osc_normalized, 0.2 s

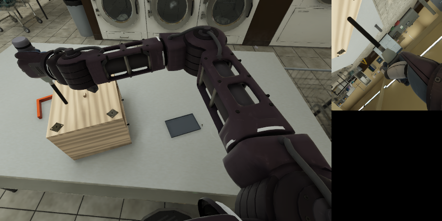R 606 103 393, 100 0 -9, -1 99 -13, 0, tips 30 53 86, 17 30 59, 5 29 59, -8 26 55, -18 25 54. Base. Head -26 51. Camera 120 -34 634, 56 -27 -78, -44 -90 0

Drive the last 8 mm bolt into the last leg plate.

[0.000, 0.000, 0.000, 0.000, 0.000, 0.000, 1.00, 0.000, 0.000, 0.000, 0.000, 0.000, 0.000, 0.000, 0.000, 0.000, 0.000, 0.000, 0.000, 0.000, 0.000, 0.000, 0.000, 0.000, 0.000, 0.000, 0.000]
